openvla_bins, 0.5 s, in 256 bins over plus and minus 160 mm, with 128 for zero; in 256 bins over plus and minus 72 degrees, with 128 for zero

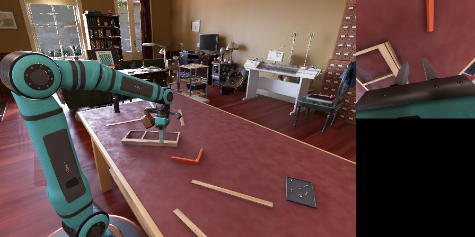R -79 107 1062, -3 97 24, -18 23 -96, 36. Base. Camera 578, 0 -92 -38

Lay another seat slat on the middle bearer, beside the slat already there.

187 154 68 132 135 130 83 128 128 128
